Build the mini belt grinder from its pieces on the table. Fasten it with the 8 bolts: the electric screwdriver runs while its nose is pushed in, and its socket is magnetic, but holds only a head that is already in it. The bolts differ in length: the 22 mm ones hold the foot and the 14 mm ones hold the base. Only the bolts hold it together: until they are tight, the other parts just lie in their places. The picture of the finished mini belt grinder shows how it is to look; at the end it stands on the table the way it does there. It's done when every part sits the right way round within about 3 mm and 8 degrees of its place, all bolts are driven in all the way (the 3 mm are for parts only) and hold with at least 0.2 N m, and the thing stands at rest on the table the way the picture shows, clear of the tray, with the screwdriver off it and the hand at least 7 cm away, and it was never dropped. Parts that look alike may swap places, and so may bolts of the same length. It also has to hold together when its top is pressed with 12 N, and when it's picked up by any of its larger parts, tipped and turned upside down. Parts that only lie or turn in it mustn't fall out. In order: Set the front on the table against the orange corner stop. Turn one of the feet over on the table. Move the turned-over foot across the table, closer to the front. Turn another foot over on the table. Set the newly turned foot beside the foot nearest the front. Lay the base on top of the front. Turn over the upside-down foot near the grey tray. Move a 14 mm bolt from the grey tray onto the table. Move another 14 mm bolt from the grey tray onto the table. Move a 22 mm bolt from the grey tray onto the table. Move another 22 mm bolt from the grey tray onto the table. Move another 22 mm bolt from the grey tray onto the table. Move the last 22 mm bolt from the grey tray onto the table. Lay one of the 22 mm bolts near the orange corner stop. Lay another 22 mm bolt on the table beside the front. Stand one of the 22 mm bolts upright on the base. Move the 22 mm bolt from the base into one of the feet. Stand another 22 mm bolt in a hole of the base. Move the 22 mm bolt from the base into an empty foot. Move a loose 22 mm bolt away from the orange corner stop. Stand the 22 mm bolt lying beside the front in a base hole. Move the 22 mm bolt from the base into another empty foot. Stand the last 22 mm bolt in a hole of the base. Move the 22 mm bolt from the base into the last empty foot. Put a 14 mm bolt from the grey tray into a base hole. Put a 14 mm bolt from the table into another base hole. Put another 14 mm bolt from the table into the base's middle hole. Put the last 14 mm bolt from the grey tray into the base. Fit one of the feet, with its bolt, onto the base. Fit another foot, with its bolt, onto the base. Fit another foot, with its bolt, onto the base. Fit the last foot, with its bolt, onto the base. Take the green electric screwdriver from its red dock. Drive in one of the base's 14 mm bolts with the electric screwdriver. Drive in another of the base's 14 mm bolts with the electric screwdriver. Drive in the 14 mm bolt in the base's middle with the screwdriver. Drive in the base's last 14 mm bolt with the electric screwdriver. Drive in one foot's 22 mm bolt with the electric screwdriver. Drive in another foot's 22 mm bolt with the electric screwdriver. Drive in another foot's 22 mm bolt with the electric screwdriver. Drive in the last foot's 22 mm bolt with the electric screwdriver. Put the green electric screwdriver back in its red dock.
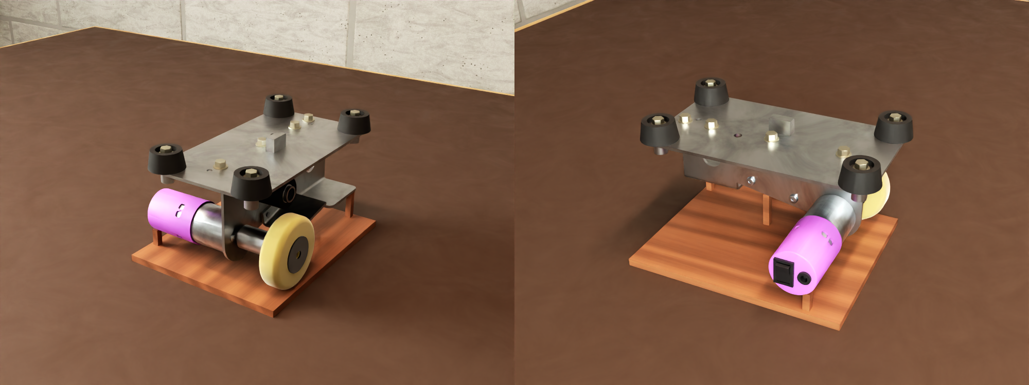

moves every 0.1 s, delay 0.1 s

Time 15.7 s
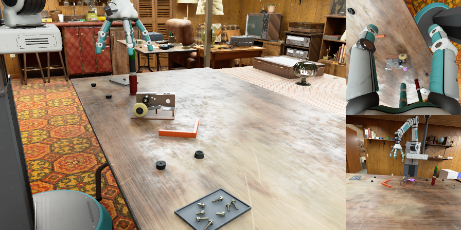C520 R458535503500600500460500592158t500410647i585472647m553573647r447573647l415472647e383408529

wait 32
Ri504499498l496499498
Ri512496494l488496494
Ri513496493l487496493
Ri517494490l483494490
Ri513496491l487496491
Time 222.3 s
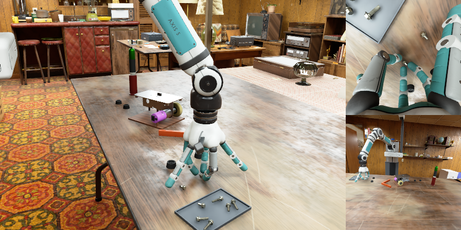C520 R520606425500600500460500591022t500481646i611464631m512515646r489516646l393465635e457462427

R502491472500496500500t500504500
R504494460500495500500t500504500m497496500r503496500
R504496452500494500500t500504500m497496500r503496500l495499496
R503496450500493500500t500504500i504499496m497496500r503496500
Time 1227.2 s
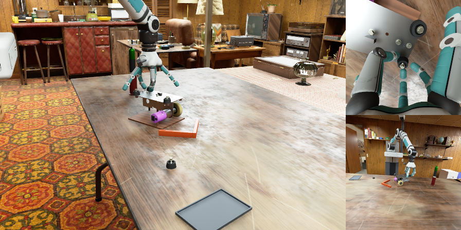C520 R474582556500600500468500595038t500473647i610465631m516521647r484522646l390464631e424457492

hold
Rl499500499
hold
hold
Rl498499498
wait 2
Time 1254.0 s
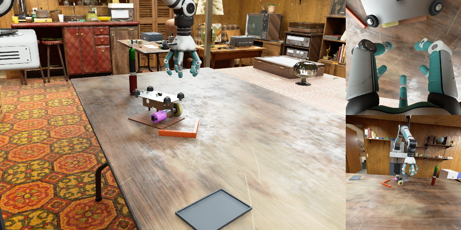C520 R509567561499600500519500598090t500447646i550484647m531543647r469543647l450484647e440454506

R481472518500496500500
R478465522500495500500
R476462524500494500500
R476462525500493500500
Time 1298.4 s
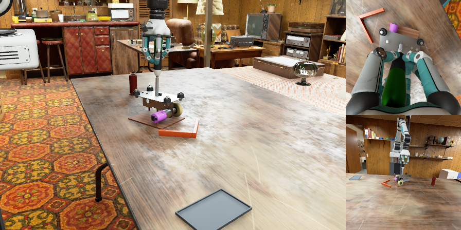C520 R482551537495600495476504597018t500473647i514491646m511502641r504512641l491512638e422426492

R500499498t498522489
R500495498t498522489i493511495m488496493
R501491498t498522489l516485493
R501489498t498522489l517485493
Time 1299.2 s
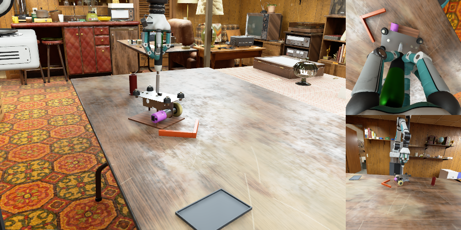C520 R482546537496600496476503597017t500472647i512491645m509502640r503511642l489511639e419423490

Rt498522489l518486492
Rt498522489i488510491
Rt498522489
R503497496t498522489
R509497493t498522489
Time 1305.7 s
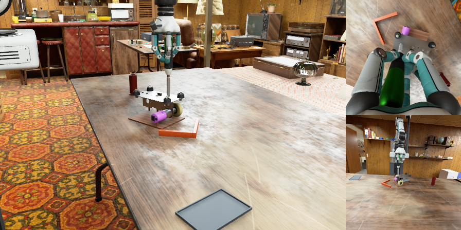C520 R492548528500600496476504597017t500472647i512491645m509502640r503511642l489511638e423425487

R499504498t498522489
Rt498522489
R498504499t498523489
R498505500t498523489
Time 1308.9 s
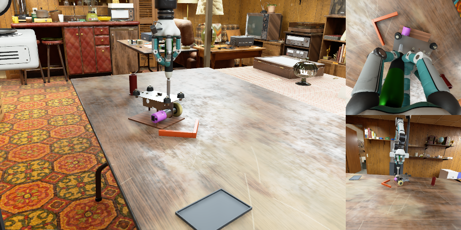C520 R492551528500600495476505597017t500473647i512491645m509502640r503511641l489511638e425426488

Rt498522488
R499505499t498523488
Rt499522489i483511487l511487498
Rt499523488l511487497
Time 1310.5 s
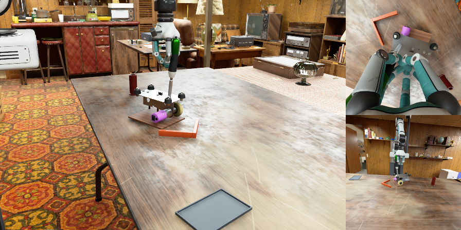C520 R492553528500600496476504597009t500480645i502491639m505501637r502512643l494504639e425426488

R499504498t500515492
R499505498i493510494
hold
R500499499500500500500
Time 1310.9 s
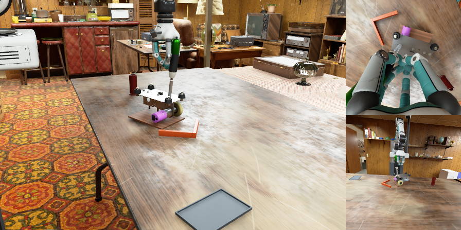C520 R492554528501600495476505597009t500480645i502492639m505501637r502512643l494504639e425427489

R500497499m493496497
hold
hold
Rr503481488l512498493
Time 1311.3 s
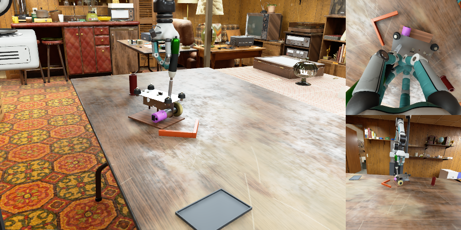C520 R492554528501600495476506597008t500480645i502492640m505501637r502512643l494503640e425427489

hold
hold
hold
R501495498
R501491498
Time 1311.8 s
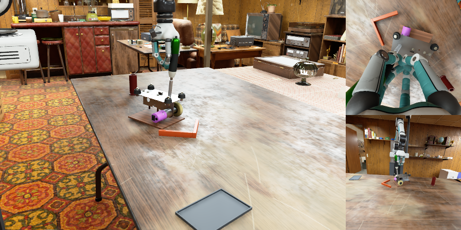C520 R492554528501600495476505597008t500480645i502492640m505500637r502512643l494503640e425427489

R501488498
R502486498
R502483499
R502483499
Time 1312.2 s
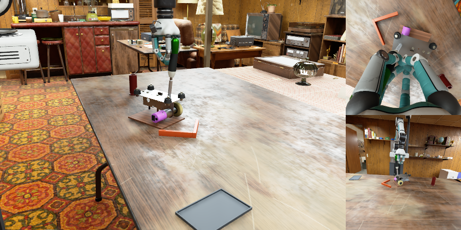C520 R492550528501600495476505597008t500480645i502492640m505501637r502512643l494504640e424425488

R501485499
R500486499
R500490500
hold
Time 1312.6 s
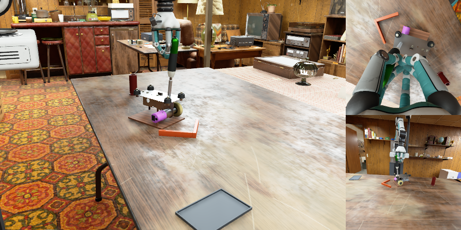C520 R492544528501600495476505597008t500480645i502492640m505501637r502512643l494504640e421423486

hold
hold
hold
hold
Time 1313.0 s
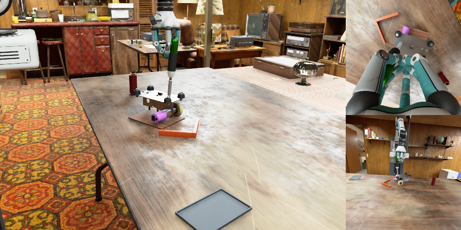C520 R492544529501600495476505597009t500480645i502492640m505500637r502512643l494504640e421423486

hold
hold
hold
hold
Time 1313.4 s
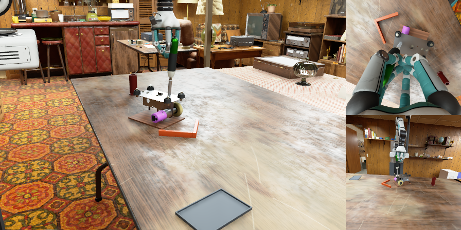C520 R492544529501600495476505597009t500480645i502492640m505501637r502512643l494504640e421423486

hold
hold
hold
hold
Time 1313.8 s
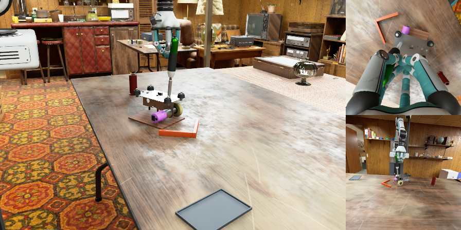C520 R492544529501600495476505597009t500480645i502492640m505501637r502512643l494504640e421423486

hold
hold
hold
hold
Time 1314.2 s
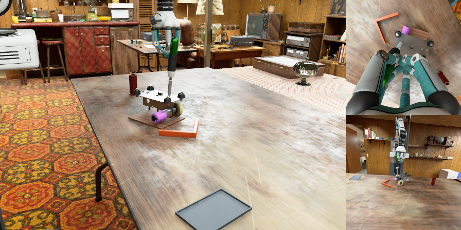C520 R492544529501600495476505597008t500480645i502492640m505501637r502512643l494504640e421423486

hold
hold
hold
hold
hold
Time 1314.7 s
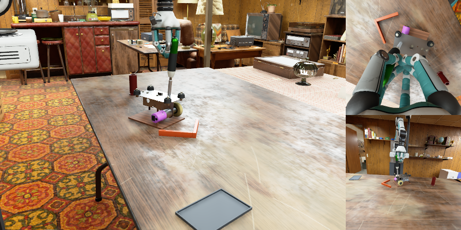C520 R492544529501600495476505597008t500480645i502492640m505501637r502512643l494504640e421423486

hold
hold
hold
hold
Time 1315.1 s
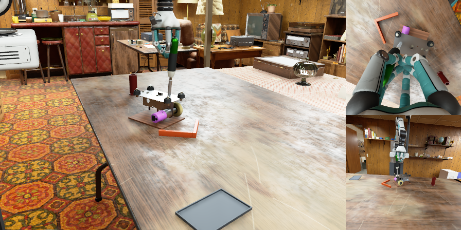C520 R492544529501600495476505597008t500480645i502492640m505501637r502512643l494504640e421423486

hold
hold
hold
hold
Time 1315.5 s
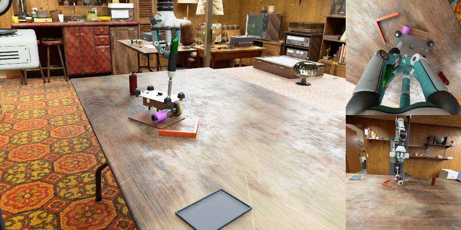C520 R492544529501600495476505597008t500480645i502492640m505501637r502512643l494504640e421423486

hold
hold
hold
hold
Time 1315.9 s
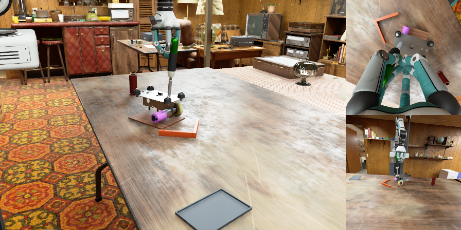C520 R492544529501600495476505597008t500480645i502492640m505501637r502512643l494504640e421423486

hold
hold
hold
hold
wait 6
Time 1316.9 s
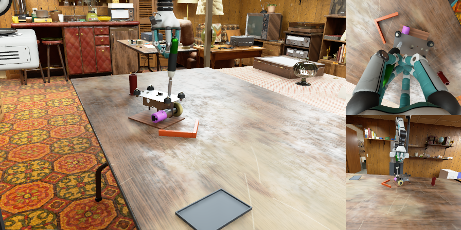C520 R492544529501600495476505597008t500480645i502492640m505501637r502512643l494504640e421423486

hold
hold
hold
hold
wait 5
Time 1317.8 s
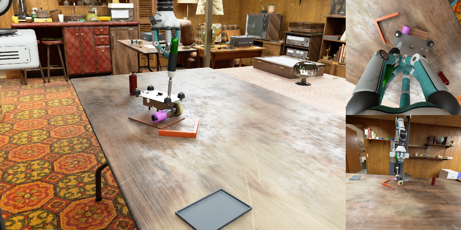C520 R492544529501600495476505597008t500480645i502492640m505501637r502512643l494504640e421423486

hold
hold
hold
hold
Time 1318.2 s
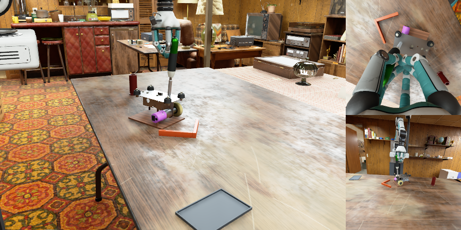C520 R492544529501600495476505597008t500480645i502492640m505501637r502512643l494504640e421423486

hold
hold
hold
hold
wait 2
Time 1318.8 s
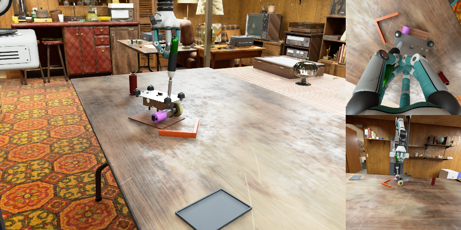C520 R492544529501600495476505597008t500480645i502492640m505501637r502512643l494504640e421423486

hold
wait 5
R500498498
R499498499
hold
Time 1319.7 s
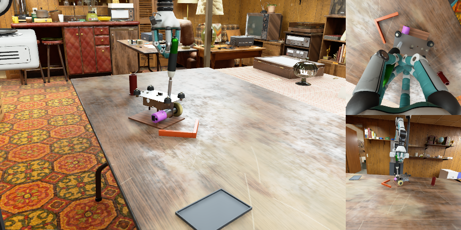C520 R492544529501600495476505597008t500480645i502492640m505501637r502512643l494504640e421423486

R499498498
R499499498
R498499498
R498499499
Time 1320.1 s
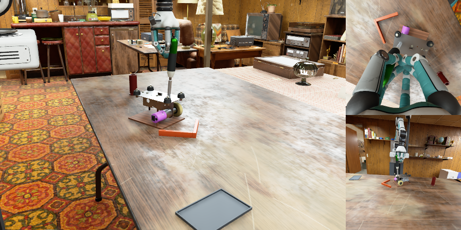C520 R492544529501600495476505597008t500480645i502492640m505501637r502512643l494504640e421423486

hold
hold
hold
hold
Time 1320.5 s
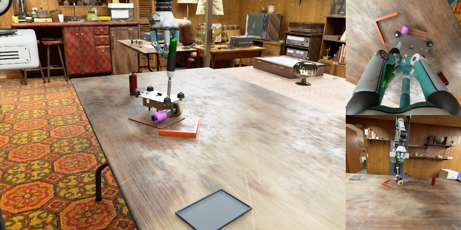C520 R491544529501600495476505597008t500480645i502492640m505501637r502512643l494504640e421423486

hold
hold
hold
hold
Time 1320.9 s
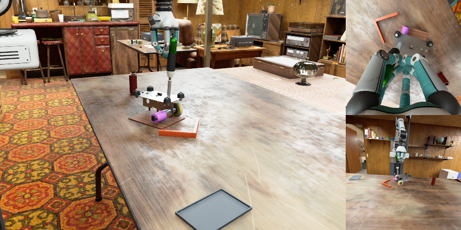C520 R491544529501600495476505597008t500480645i502492640m505501637r502512643l494504640e421423486

hold
hold
hold
hold
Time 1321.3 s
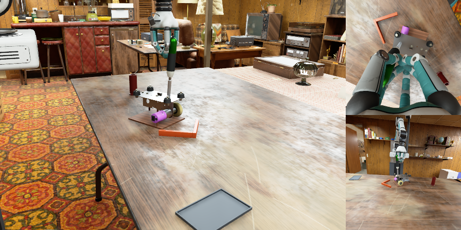C520 R491544529501600495476505597008t500480645i502492640m505501637r502512643l494504640e421423486

R499498498
hold
R499498499
R499498500
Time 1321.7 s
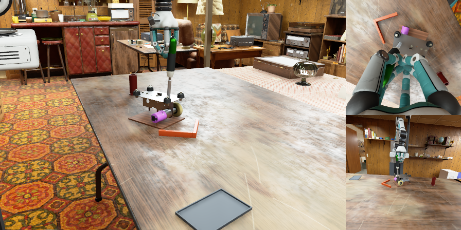C520 R491544529501600495476505597008t500480645i502492640m505501637r502512643l494504640e420422486

R498498500
hold
R498498499
hold
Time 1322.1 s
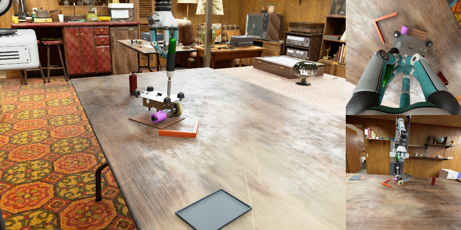C520 R490544529501600495476505597008t500480645i502492640m505501637r502512643l494504640e420422486

R499498499
hold
hold
hold
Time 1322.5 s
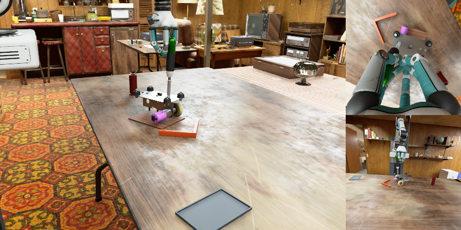C520 R490544529501600495476505597008t500480645i502492640m505501637r502512643l494504640e420422486

hold
hold
hold
hold
hold
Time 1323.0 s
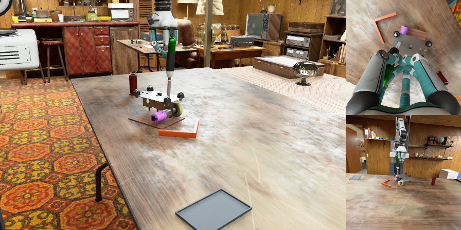C520 R490544529501600495476505597008t500480645i502492640m505501637r502512643l494504640e420422486

hold
hold
hold
hold
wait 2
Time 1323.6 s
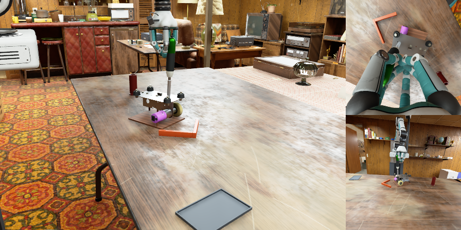C520 R490544529501600495476505597008t500480645i502492640m505501637r502512643l494504640e420422486

hold
hold
hold
hold
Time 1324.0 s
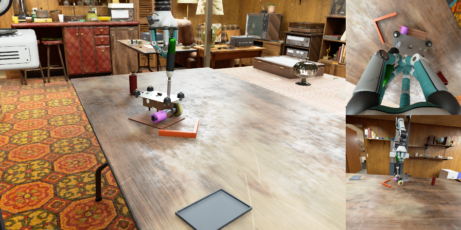C520 R490544529501600495476505597008t500480645i502492640m505501637r502512643l494504640e420422486

hold
hold
hold
hold
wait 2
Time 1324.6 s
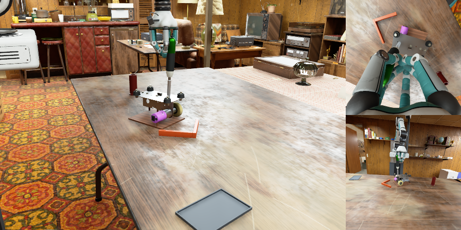C520 R490544529501600495476505597008t500480645i502492640m505501637r502512643l494504640e420422486

hold
hold
hold
hold
